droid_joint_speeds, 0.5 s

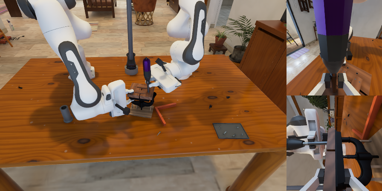R joints 1 38 18 123 79 82 -67, 453 -4 133, -40 92 0, 0 0 -100, 34. L joints 6 2 15 157 130 65 16, 448 86 201, 40 -90 -17, -91 -41 -1, 13. Camera 1118 3 669, -78 6 -63, 7 100 1

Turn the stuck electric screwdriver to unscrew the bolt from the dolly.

[0.00, 0.00, 0.00, 0.00, 0.00, 0.00, 0.00, 1.00, -0.01, 0.01, -0.01, -0.01, -0.06, 0.02, 0.03, 0.68]
